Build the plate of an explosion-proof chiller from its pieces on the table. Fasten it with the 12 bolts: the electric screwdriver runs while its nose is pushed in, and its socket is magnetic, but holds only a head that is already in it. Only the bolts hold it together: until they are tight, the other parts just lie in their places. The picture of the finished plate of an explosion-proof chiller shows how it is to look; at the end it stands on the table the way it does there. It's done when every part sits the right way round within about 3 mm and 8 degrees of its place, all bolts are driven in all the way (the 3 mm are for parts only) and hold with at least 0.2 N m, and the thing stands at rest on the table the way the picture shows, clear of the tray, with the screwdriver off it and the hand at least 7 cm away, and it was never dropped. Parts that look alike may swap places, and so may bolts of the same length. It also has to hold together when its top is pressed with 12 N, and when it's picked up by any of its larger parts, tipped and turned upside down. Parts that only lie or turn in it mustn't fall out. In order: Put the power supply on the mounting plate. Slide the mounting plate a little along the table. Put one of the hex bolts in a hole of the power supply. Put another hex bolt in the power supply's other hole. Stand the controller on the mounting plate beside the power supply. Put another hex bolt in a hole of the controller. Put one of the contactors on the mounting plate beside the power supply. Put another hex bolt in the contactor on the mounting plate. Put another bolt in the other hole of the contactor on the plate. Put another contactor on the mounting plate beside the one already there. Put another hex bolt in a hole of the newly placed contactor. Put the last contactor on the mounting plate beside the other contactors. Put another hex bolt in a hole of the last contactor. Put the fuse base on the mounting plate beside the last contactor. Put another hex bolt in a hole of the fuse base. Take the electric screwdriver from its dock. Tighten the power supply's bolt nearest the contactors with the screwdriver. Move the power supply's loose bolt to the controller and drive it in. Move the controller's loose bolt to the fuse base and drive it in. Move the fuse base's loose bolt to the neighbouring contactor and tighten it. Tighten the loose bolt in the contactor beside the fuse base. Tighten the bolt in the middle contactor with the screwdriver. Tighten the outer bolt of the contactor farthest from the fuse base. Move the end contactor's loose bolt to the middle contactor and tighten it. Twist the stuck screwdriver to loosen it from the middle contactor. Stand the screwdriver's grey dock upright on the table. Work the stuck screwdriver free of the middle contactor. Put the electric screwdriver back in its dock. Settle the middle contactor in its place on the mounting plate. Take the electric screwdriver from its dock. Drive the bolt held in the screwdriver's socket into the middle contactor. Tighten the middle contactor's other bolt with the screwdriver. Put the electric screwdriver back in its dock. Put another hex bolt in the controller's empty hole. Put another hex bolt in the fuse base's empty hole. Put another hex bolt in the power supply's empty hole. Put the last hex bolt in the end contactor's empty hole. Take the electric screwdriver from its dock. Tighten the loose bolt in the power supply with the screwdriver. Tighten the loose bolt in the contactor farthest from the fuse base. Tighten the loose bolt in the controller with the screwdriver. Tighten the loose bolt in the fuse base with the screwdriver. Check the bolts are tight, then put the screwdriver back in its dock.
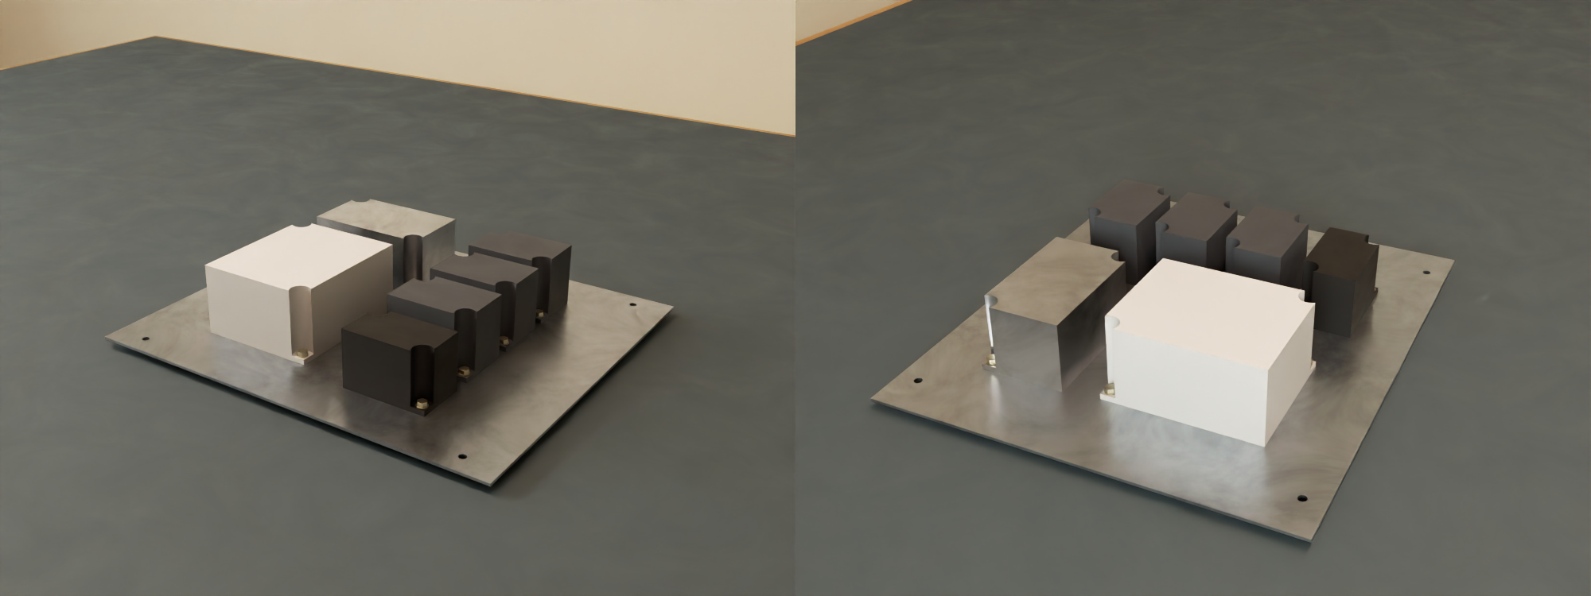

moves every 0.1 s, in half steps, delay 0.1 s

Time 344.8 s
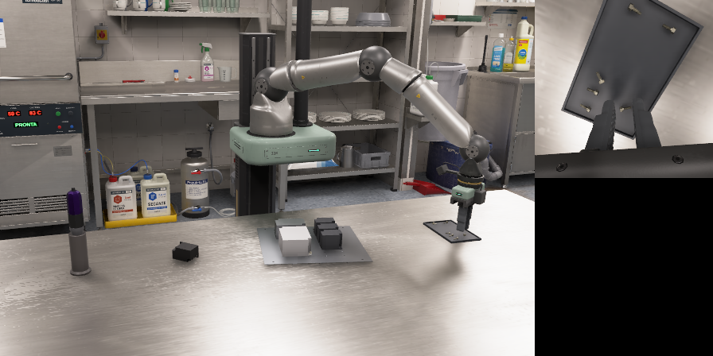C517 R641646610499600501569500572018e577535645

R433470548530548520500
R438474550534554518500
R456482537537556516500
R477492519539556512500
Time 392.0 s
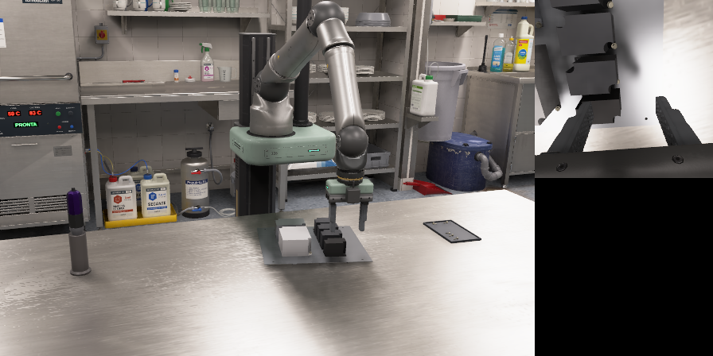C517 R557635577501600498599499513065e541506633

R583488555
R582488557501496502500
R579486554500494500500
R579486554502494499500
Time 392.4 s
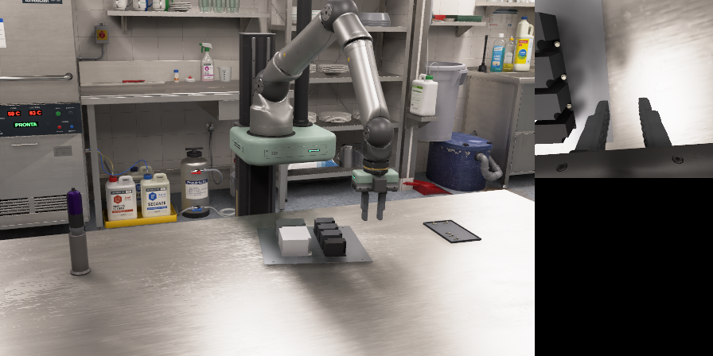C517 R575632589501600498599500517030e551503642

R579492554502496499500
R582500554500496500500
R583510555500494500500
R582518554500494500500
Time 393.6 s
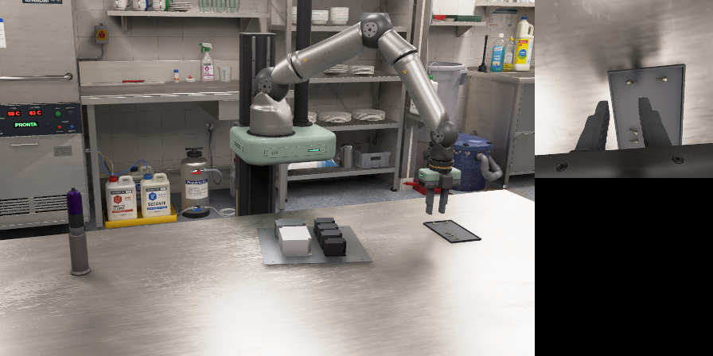C517 R629641625501600498596500528030e581516665

R537514522
R519506510
R507502505
hold
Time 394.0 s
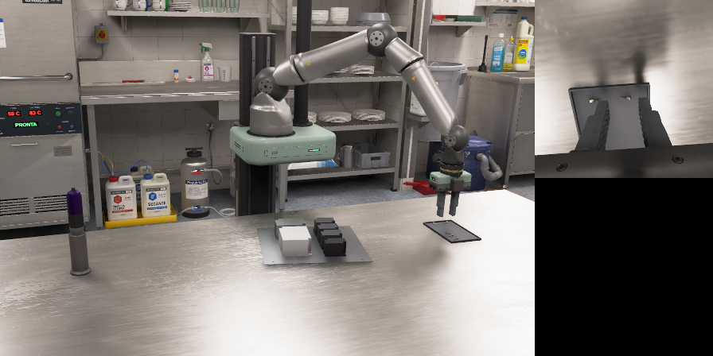C517 R637644630501600499596499529030e585521667

hold
hold
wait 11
R500502500498500501497
R500504500
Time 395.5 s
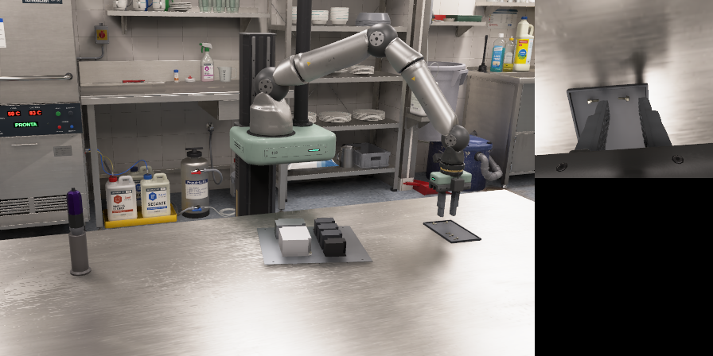C517 R638645630501600499596499529030e585521667

R500508500500502500497
R499512498
R498518501500504500497
R500518503500504500500
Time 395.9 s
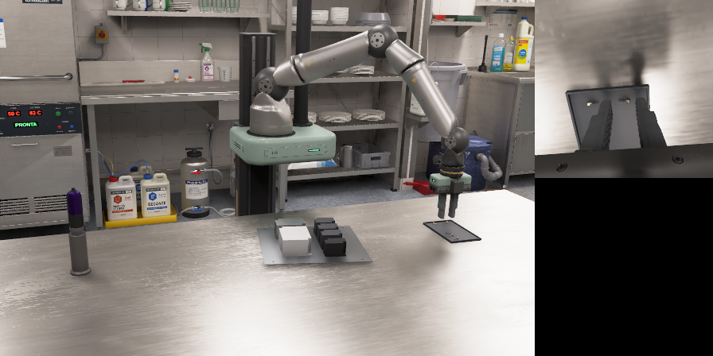C517 R637647630501600498596499528021e586523668

R500516500500502500497
R500514497
R502510499
R500506500
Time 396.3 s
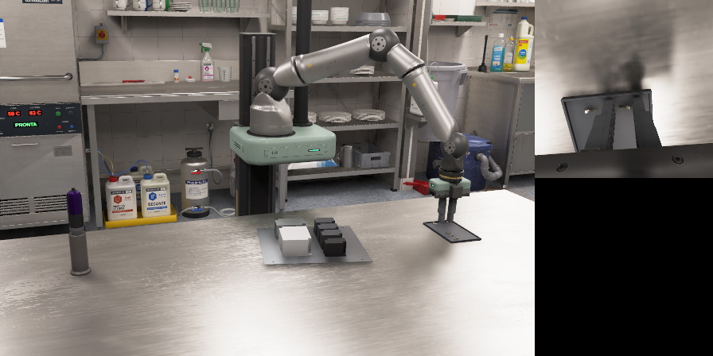C517 R637650630501600498596500527018e586525667

R500504500
R500504500
hold
R500502500500502500497
hold
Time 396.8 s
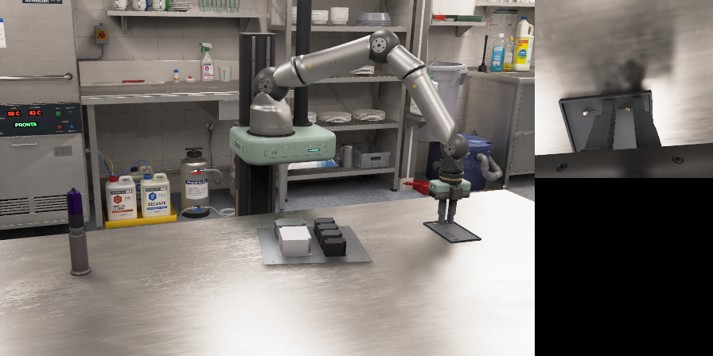C517 R637651630501600499596499527018e587526667

R500502500500500500497
R500502500500500500497
R500502500500500500497
hold
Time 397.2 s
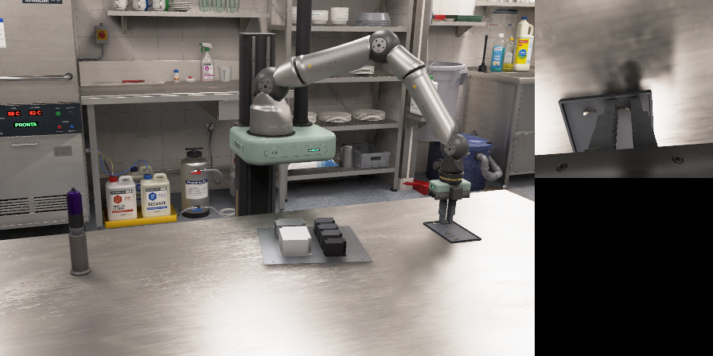C517 R637651630501600499597499526013e587526667

R500502500500500500497
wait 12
R500498500
R500494500
R499486498500496500500
R499478498500490500500
R500478497500480500500
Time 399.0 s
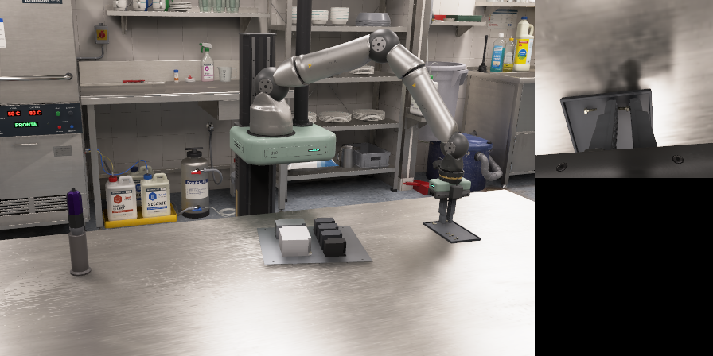C517 R637649630501600499596499528013e586523667

R499484496500466500500
R499492493500454500500
R499496490500444500500
R501500489500438500500
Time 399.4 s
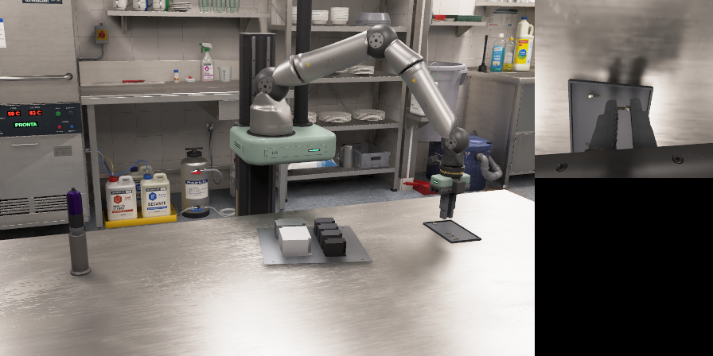C517 R637646630501600499587499550013e584522665

R501500489500436500500
R501504492500442500500
R501510492500450500500
R500516494500462500500
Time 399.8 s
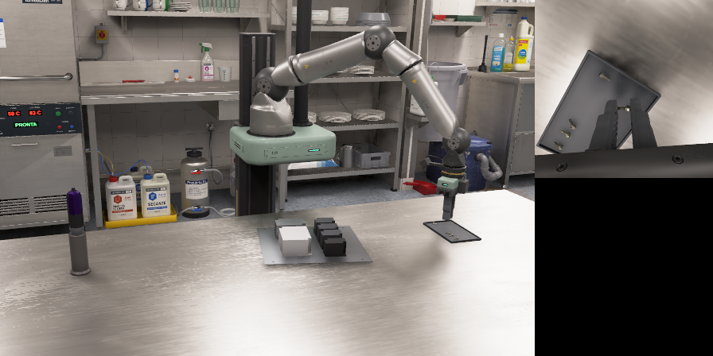C517 R637646628502600499554500584013e581522659

R500518497500474500500
R502516499500488500500
R502514499
R501510502
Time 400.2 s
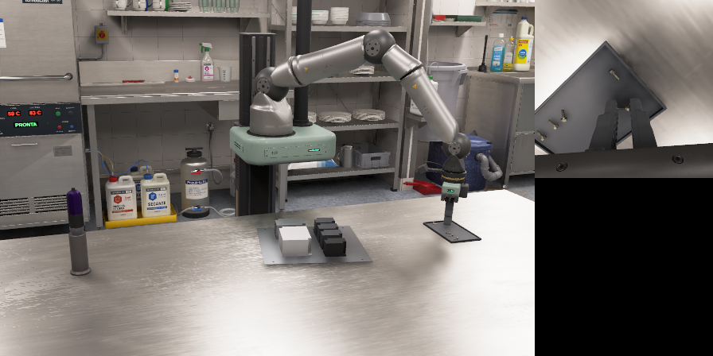C517 R637649628502600500535500594013e581526656

R500506500500500500500
hold
R500502500
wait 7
R500502500500500500505
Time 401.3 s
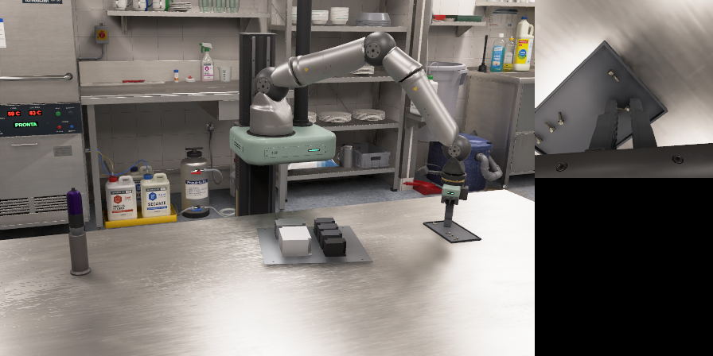C517 R637651628502600500535499594013e581527656

hold
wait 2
R500498500
R498492501
R498484501501496502500
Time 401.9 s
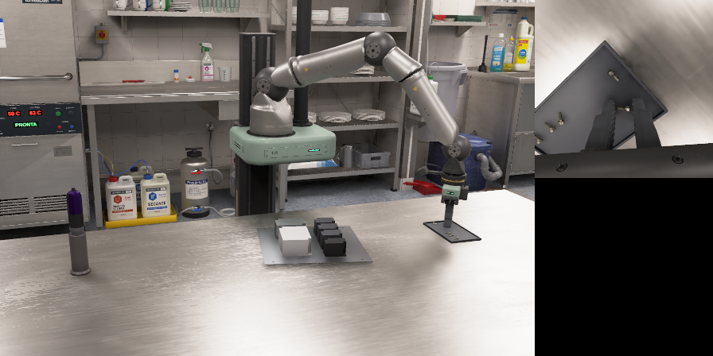C517 R637651628502600500535499594018e581527656

R498476501502490506500
R498476501503480513500
R497484505507466523500
R495494507506454532504
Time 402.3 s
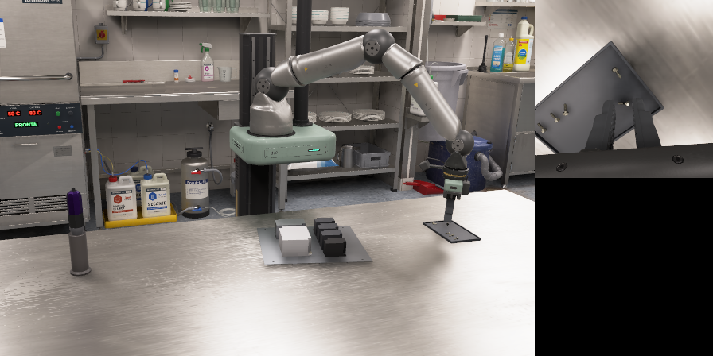C517 R637646628497600501527500596018e581525656

R494498505504448536500
R494500505500446537500
R494502502495444538500
R496500501491444539500
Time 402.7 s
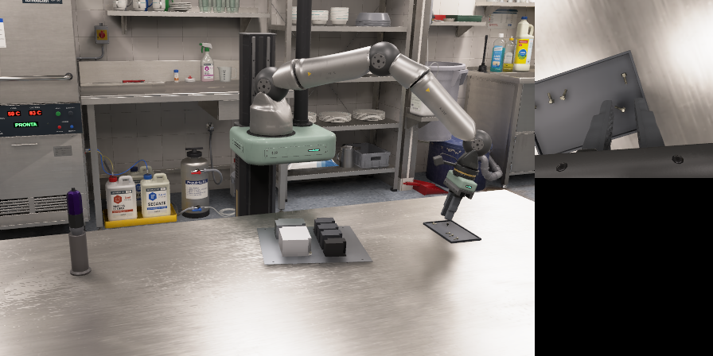C517 R635645630470596498489499599022e586535660

R497498500487444537500
R497498497483444535500
R499496496479446534500
R502496496476446531500
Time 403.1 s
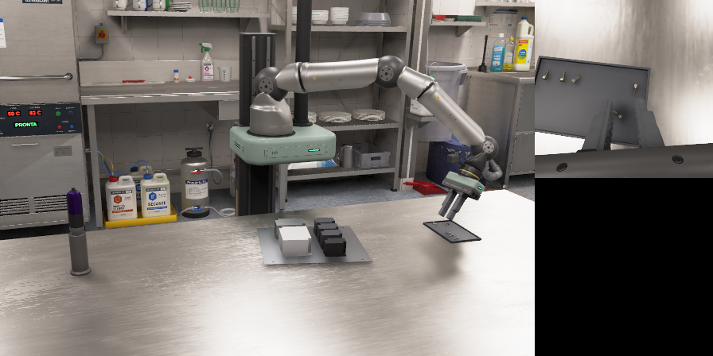C517 R633645630451582472448498586022e594545671

R505496496474444528500
R506496495471446525500
R509496495471450519500
R507498496475458513500
